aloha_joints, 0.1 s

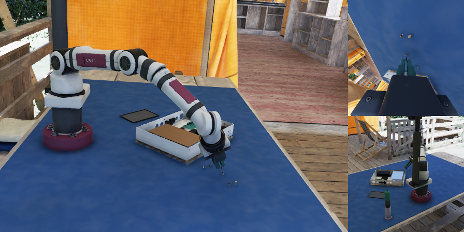R joints 39 74 45 16 87 -7, 510 -211 46, 31 56 -77, -88 -13 -45, 6. Camera 283 -1167 557, 7 93 -35, 100 -5 8
[0.677, 1.296, 0.782, 0.282, 1.527, -0.125, 0.08]

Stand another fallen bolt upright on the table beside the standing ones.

[0.719, 1.314, 0.813, 0.403, 1.515, -0.016, 0.05]
